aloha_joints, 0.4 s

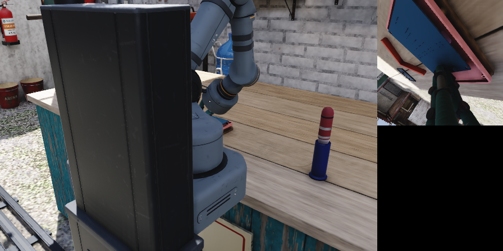R joints -56 61 34 137 65 53 -94, 417 313 815, 4 70 -72, 1 -72 -70, 10. Torso joints 655. Base. Camera -359 -397 1242, 67 64 -38, 68 -73 -2
[-0.978, 1.071, 0.587, 2.400, 1.136, 0.920, -1.647, 0.08, 0.655, 0.000, 0.000, 0.000]

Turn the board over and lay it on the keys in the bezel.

[-0.975, 1.066, 0.587, 2.395, 1.132, 0.920, -1.639, 0.00, 0.655, 0.000, 0.000, 0.000]
